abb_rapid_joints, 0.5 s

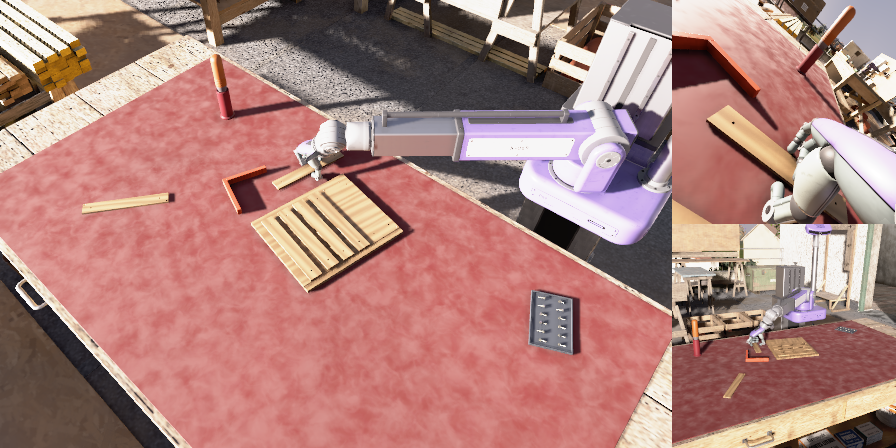R joints 51 89 185 -29 -69 59, 455 -623 -2, 1 3 -100, -24 -97 -3, 24, tips 16 18 106, 16 78 105, 6 36 87, -9 31 78, -18 32 70. Torso joints 480. Base. Camera 1235 149 1092, -48 -41 -77, -65 76 0
MoveAbsJ [51.2,88.5,185.0,-29.2,-68.6,58.8], vmax, fine, tool0;
g_MoveTo 23.6;
Set_thumb [16.5,18.5,106.0];
Set_index [16.2,77.7,105.2];
Set_middle [6.1,36.4,86.5];
Set_ring [-8.5,31.5,78.1];
Set_little [-18.2,32.2,70.5];
Set_torso [480.0];
Set_base [0.0,0.0,0.0];

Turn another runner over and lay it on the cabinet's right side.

MoveAbsJ [51.3,88.3,185.6,-29.1,-68.6,58.9], vmax, fine, tool0;
g_MoveTo 0.0;
Set_thumb [17.5,39.1,99.7];
Set_index [19.4,57.1,98.2];
Set_middle [6.1,33.2,80.4];
Set_ring [-8.4,29.8,72.0];
Set_little [-15.9,30.8,64.3];
Set_base [0.0,0.3,0.0];
